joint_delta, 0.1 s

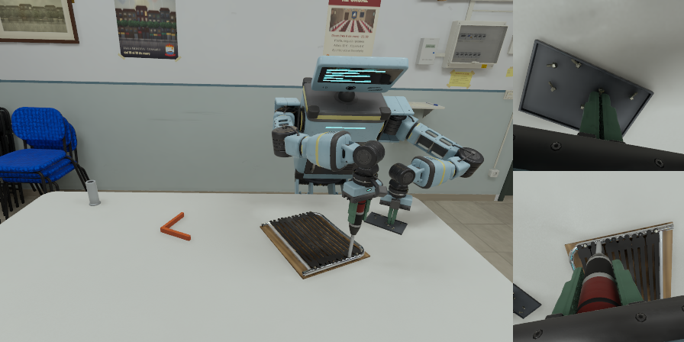R joints 117 10 -81 59 -96 97 24, 624 -73 178, -1 0 -100, 42 -91 0, 37. L joints 92 46 -86 125 -113 89 -128, 378 172 15, -1 0 -100, 46 89 0, 2. Torso joints 385. Base. Camera 1411 -408 654, -92 2 -38, 1 100 2

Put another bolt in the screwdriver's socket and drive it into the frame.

R503500501500502502492490 L499500499500498499500501 B500500500
